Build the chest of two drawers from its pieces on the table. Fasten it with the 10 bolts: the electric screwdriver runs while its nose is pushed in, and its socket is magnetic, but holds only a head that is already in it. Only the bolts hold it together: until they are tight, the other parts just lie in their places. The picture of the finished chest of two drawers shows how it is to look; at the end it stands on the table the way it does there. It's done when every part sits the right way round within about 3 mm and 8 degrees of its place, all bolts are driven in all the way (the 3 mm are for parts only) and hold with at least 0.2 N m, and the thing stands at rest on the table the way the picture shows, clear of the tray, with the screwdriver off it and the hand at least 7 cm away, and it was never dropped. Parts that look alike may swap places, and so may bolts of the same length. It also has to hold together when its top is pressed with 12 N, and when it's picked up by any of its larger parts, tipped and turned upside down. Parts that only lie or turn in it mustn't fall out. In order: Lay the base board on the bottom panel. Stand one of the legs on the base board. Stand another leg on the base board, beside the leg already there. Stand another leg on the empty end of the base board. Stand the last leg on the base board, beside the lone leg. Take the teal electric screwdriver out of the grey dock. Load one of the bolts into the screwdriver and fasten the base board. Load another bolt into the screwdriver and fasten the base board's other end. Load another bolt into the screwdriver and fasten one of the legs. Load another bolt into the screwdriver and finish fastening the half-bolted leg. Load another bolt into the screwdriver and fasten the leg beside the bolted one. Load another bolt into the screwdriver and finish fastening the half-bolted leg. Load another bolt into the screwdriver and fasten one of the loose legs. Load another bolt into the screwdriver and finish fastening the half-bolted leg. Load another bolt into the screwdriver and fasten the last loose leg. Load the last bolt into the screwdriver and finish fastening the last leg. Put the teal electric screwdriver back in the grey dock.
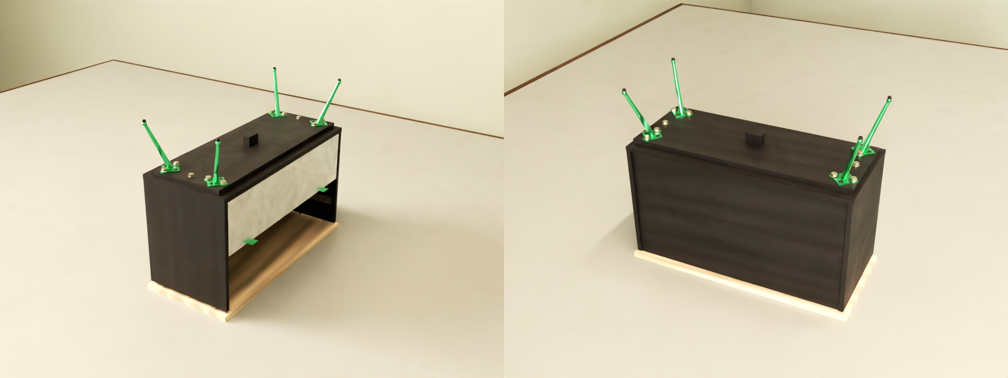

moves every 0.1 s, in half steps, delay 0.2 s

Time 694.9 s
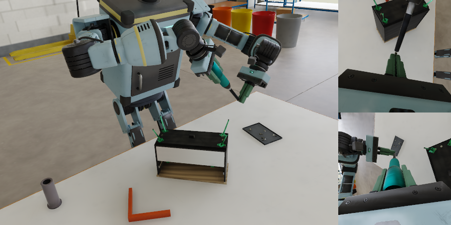C529 R537597477551578536468557424037e433565450 L560631493449577463441500581002e595607588

R502504502490484492500
R502502500486478489500
R502500500483474486500
R502500502481472486500
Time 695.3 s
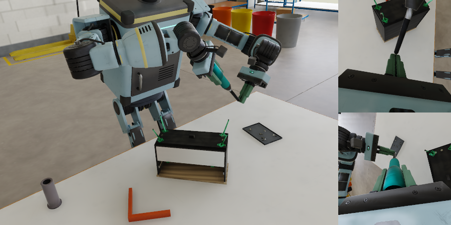C529 R537599478552578536479552417037e433566450 L560631493449578463441500581002e595607588

R501500506481470486500
R499502504483470486500
R498504500483472486500
R498504498481468486500
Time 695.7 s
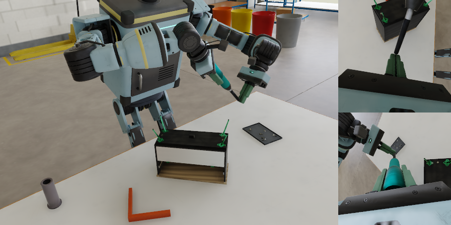C529 R538599478552578536503540408037e433568450 L560631493449578463441500581002e595607588

R501504496477466485500
R502502498473462482500e506502501
R502502500469456481500
R502500502468454479500
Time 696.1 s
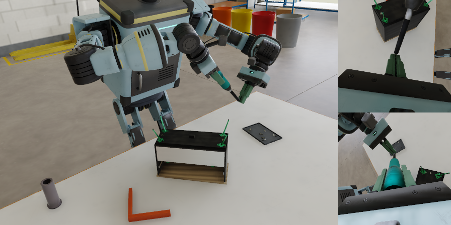C529 R537599477552577536531522408037e433570450 L560631493449578463441500580002e595606588

R502500500470454479500
R500498500470454479500
R500500500470454477500
R500500500470454477500
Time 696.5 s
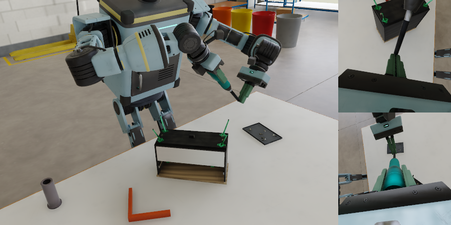C529 R538599477552578536563494422037e434571450 L560631493449577463441500581002e595606588

R502500498470454479500
R502498498468452479500
R502498500466450476500
R500500500466450476500e502502500
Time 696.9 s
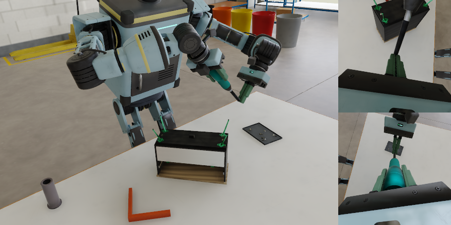C529 R538599477552577536582467453037e435574450 L560631493449577463441500581002e595606588

R502500500468452477500
R502498500479468485500
R502500500491486494500
hold
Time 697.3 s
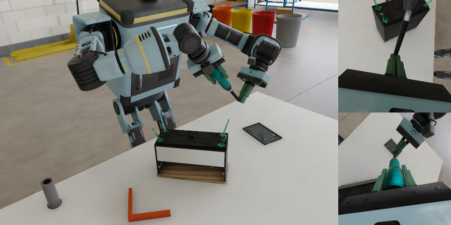C529 R538599477552577536585448490037e435575450 L560631493449578463441500581002e595606588

hold
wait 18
R500496500
R498494500
hold
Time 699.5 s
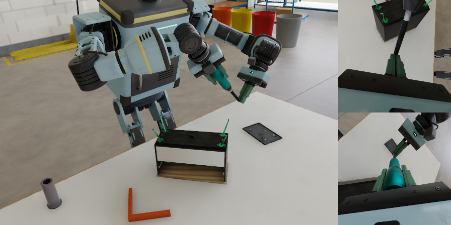C529 R538599477552577536584447492037e435575450 L560631493449577463441500581002e595606588

R498496498
hold
hold
hold
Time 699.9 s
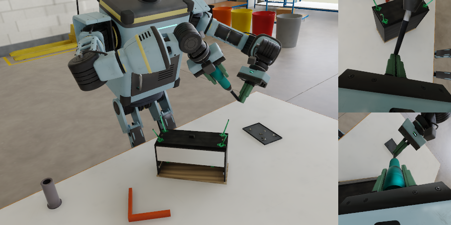C529 R538599477552577536584447492037e435574450 L559631492449577462441500581002e595606588

hold
hold
hold
hold
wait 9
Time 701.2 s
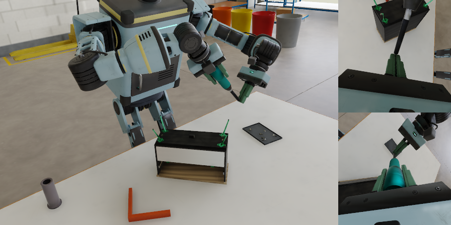C529 R538599476552577536584447492037e435574450 L560631493449577463441500581002e595606588

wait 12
L500502500500500500515
L500502500500500500510
hold
hold
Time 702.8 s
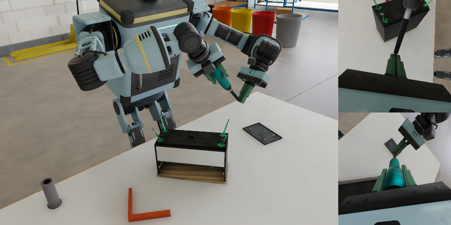C529 R538599477552577536584447492037e435574450 L560631493449577463441500581002e595606588

hold
hold
R498496500 L502498502
R495492497 L505494505
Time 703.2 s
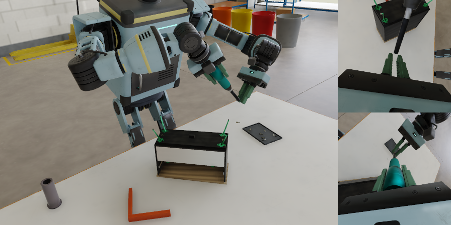C529 R538599477552577536585447492037e435574450 L560631493449577463441500581012e595606588

R491484494500500502500 L511494506499502496500
R488476489497500505500 L518504510500506490500
R489472483492500509500 L528522514501512484503
R492472480489500514500 L537544520503518478500
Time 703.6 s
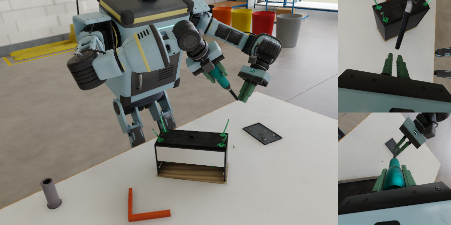C529 R537596475550579535586449492037e434572450 L562631494451579463443502582012e596605589

R496474481486500519500 L540560525504522472496
R500476482483502523500 L544568526504524470500
R502480482483502523500 L546568526504526470500
R502482480483500523500 L544568524507526469500
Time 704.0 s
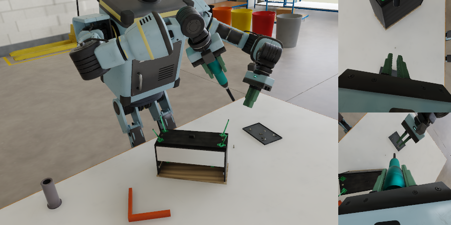C529 R535591471539588526592461497037e440564451 L570642499462588472457510590010e597605590

R504484480481500522500 L544568524509526469500
R506484481481500522500 L544566524510528472500
R508488481482500525500 L544566526510528473500
R508492481482500525500 L542566523512528474500
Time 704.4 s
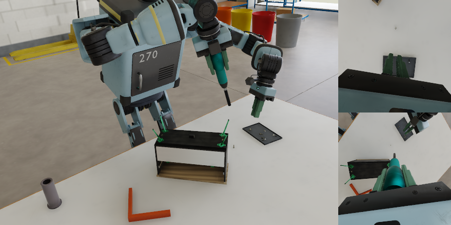C529 R536588467522597514597477501037e450555455 L580657504478596484479511597010e596605590

R508498483483500523500 L540564523511528476500
R507506487484500519500 L539558519511526478500
R506518491486500516500 L534550515510520480500
R501532494492500509500 L525534509509514486500
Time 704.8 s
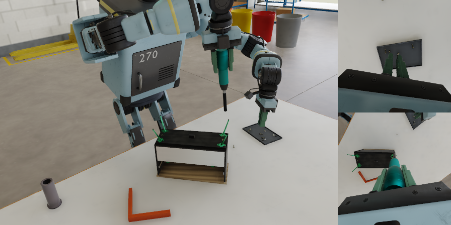C529 R538588463505600501600495503037e460550461 L589671509493600495501505600010e595607588

R499540496497500503500 L515520505506510493500
R497538497500500502500 L506508501
R498530500
R500520502 L500500500
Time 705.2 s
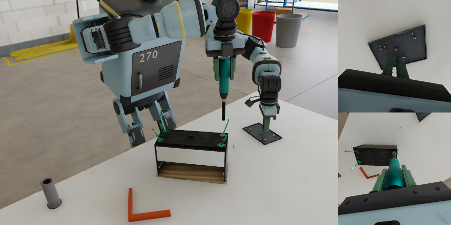C529 R538596462500600498600500503037e462553461 L593677510500600500509500600010e594607586

R500510502
hold
hold
hold
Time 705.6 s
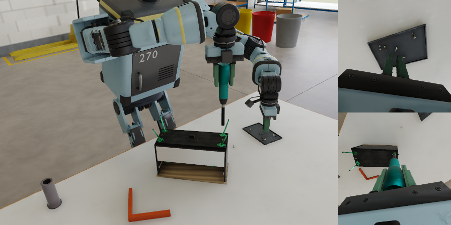C529 R538599462500600497600500503037e462555461 L593677510500600500509500600010e594608586

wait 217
L496504501500504500500
L494508501500506498500
L492514500500506498500
L492518500500506500500
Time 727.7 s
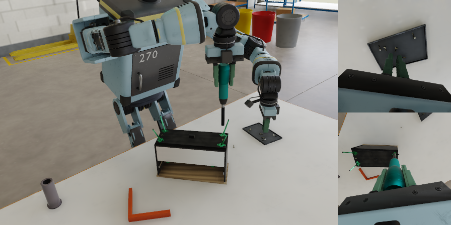C529 R538599462500600498600500503037e462555461 L592677510500600500512500599010e594608586

L496518501
L500516500500502500500
L500512500
L500508500
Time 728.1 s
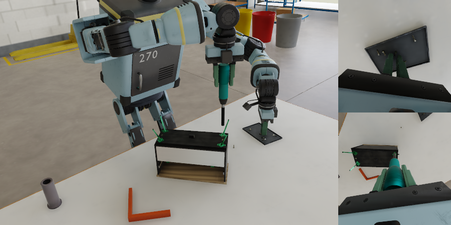C529 R538599462500600498600500503037e462555461 L591681510500600500515500599010e593609585

L500504500
L500504502500500500490
hold
hold
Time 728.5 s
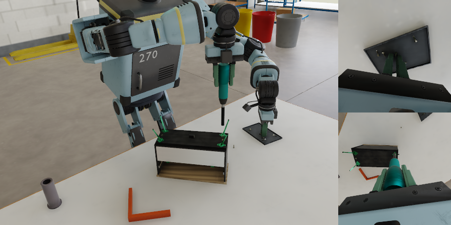C529 R538599462500600498600500503037e462555461 L591682510500600500515500599005e593610585

hold
hold
hold
hold
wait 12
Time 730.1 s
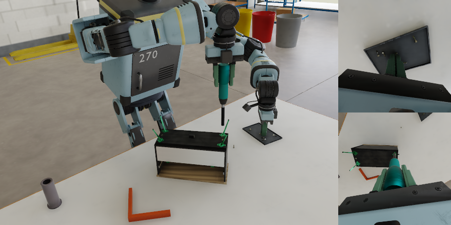C529 R538599462500600498600500503037e462555461 L591682510500600500515500599002e593610585

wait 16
R500494500 L500502500
R500484500 L500492500
R500470500 L496478499498498502500
R498454502500500498500 L488458491494490507500
R495448503503500495500 L477442485493484513500
R493454505508500490500 L466432478490476520500
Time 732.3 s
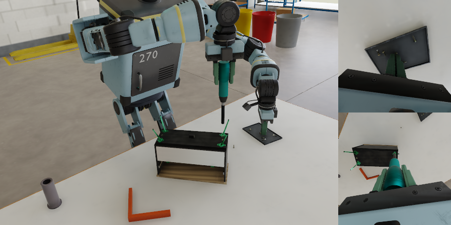C529 R538595462500600498600500503037e462552461 L591679510499600499513501599002e594608586

R492466507512500484500e466492485 L457428470486468526500
R492480510515500479500 L452424467485464530500
R490492516520500476500 L451422469487466532500
R490498516520500474500 L449422469489466532500
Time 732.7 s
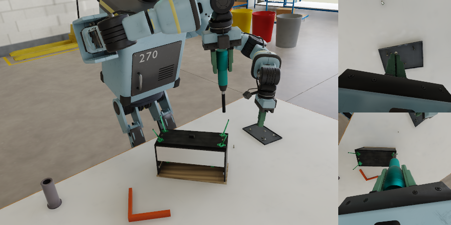C529 R537586463510599504599490503037e455551458 L583664504485598489492510599002e596607588

R491504514520500474500 L445428472492466535500
R493506515520500476500 L447428472492468535500
R495506515520500476500 L451426473494468536500
R496508520520500476500 L454430478496470536500
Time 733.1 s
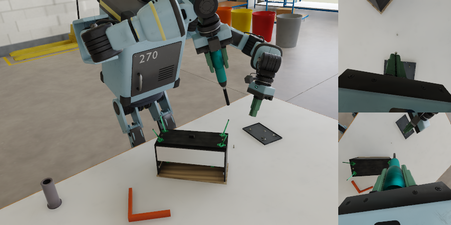C529 R535586467529594519596470500036e444558453 L571647498466591475464512592002e596606588

R496512520518500475500 L459440481497476534500
R500516520517500477500 L469456483499482524500
R504520521514500483500 L480472488499488516500
R508526518508500490500 L491486494
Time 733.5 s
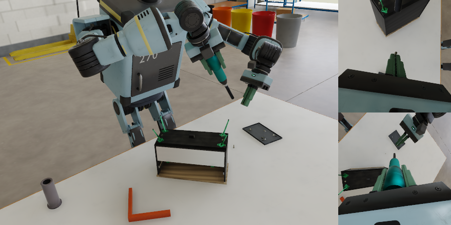C529 R534589471546584530588454494037e435568450 L562633493451579464444503583002e595607588

R513528517503500495500
R514522513503498497500e504508501 L500500500
R509512508
R503504503
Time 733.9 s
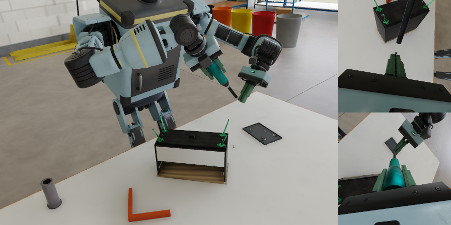C529 R536595475552578535585448492037e434572450 L560630492448577462441500581002e595607587

hold
L500498500
hold
hold
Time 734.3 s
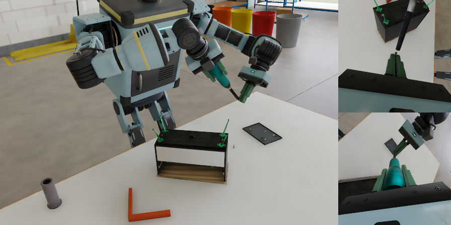C529 R537596476552578536585447492037e434572450 L560630492448577462441500581002e595607587

hold
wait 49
R504502501
R508506502
R508506502
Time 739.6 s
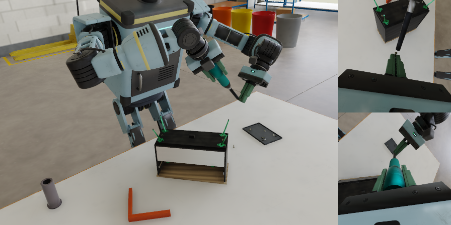C529 R537596476552578536585447492037e434572450 L560630492448577462441500581002e595607587

R504504501502504500500
R500502502507512506500
R497504503512520509500 L500500500
R498502502516524512500
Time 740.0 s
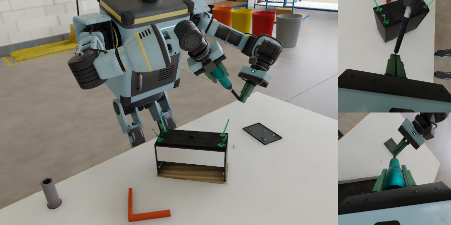C529 R538598476552578536585449487037e435573450 L560630492448577462441500581002e595607587

R500502500520526512500
R502500500520528512500
R502500500520528512500
R503498505520528512500
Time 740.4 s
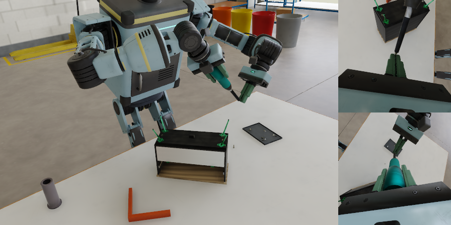C529 R538598476552578536585460465037e435572450 L560630492449577462441500581002e595607587

R503498507520530512500
R499500506521532515500
R497502503525536516500
R498502502527540518500
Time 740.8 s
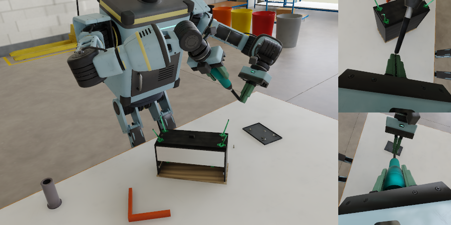C529 R538598476552578536577476441037e435571450 L561630492449577462441500581002e595607587

R500500502530544521500
R502500502532546523500
R502500502532546523500
R502500502530546521500e500484502
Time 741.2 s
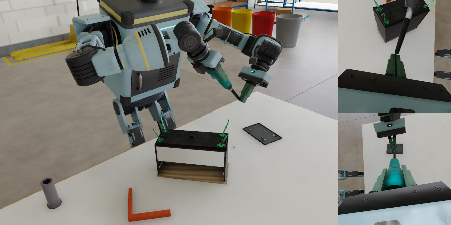C529 R538598477552578536555502416037e434570450 L560630492449577462441500581001e595607587

R501500504530546521500
R499500504530546521500
R502502502532546521500
R502500502532548523500
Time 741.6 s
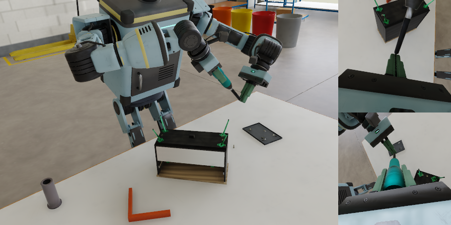C529 R538598477552578536521529407037e434567450 L560630492449577462441500581001e595606587

R502498502534550524500
R501500504534550522500
R501500504531544519500
R502500502516524512500
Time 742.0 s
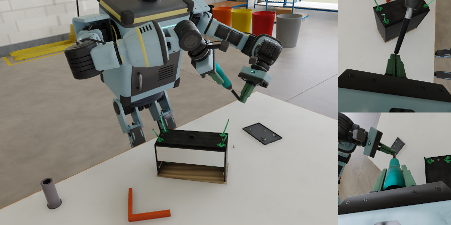C529 R538598477552578536480552417037e434565450 L560630492449577462441500581002e595606587

R502500502505506503500
hold
hold
hold
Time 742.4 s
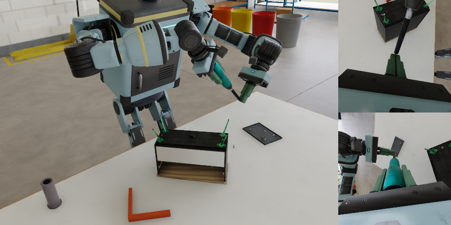C529 R538598478552578536468556424037e434565450 L560630492449577462441500581001e595606587

hold
hold
hold
hold
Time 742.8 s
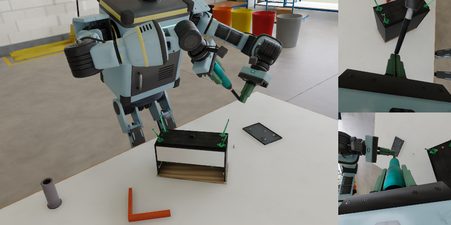C529 R538598478552578536468557424037e434565450 L560630492449577462441500581002e595606587

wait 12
R498498500
R497494497
hold
R498496500
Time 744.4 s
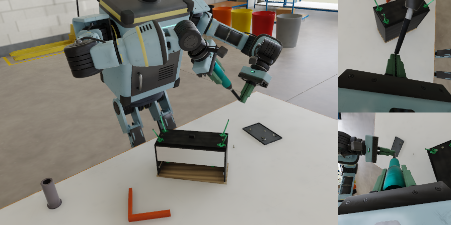C529 R538598477552578536469557424037e433565450 L560630492448577462441500581002e595606587

hold
hold
hold
hold
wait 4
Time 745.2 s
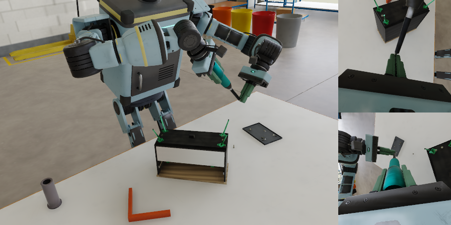C529 R538597477552578536469556424037e433565450 L560630492448577462441500581002e595607587

R498496500
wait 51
R500500498
R503502497498498498500
R503502497493490494500
R502502498488482491500
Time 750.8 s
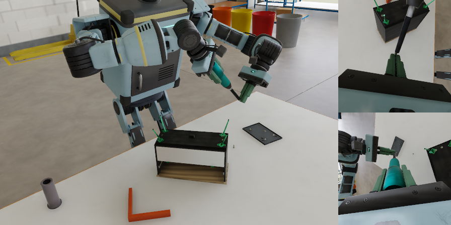C529 R538597477552578536469556423037e433565450 L560630492448577462441500581002e595607587

R502500500484476488500
R504498501483472486500
R502498502481472486500
R497500503481472486500
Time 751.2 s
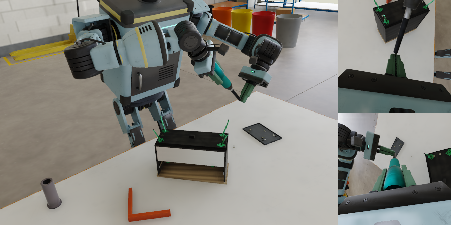C529 R538598477552578536485550415037e434566450 L560630492448577462441500581002e595606587

R496504501481472486500e496502499
R496504499481470486500
R500502498479468485500
R503500497477466485500
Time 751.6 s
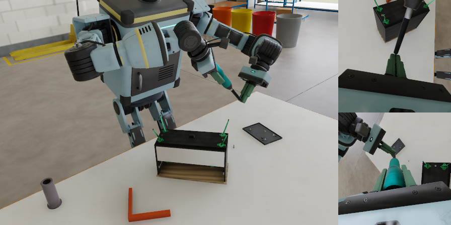C529 R538598477552577536509537407037e433567450 L560630492449577462441500581002e595607587

R502500498473460482500
R502500500470456477500
R502498500468454477500
R502498500468454477500
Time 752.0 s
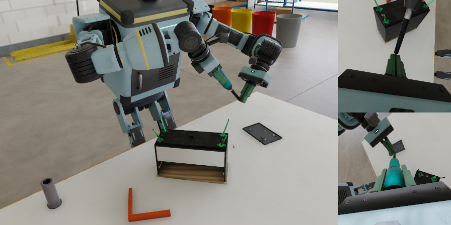C529 R538598476552577536539517409037e434569450 L560630492449577462441500581002e595607587

R502500498468454477500
R502500498470454477500
R502498498470456477500
R502498500468454477500
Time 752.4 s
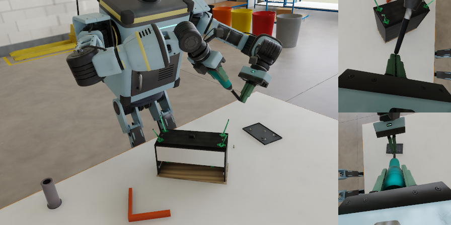C529 R538598476552578536569488428037e435572450 L560630492449577462441500581002e595606587

R500496498466452476500e500502500
R500498498467452474500
R500498498467452474500
R502498498470458479500
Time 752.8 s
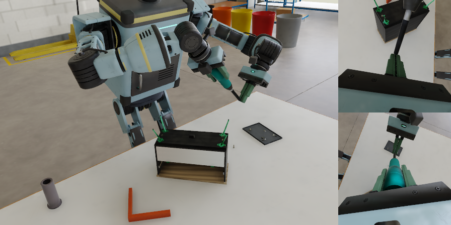C529 R539598476552577536584461462037e435573450 L560630492448577462441500581001e595607587

R502498500482476488500
R500498500
hold
hold
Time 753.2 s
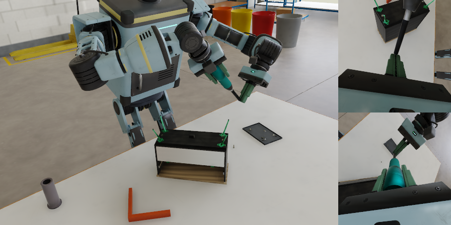C529 R539598476552577536584447492037e436574450 L560630492448577462441500581001e595607587

hold
hold
hold
hold
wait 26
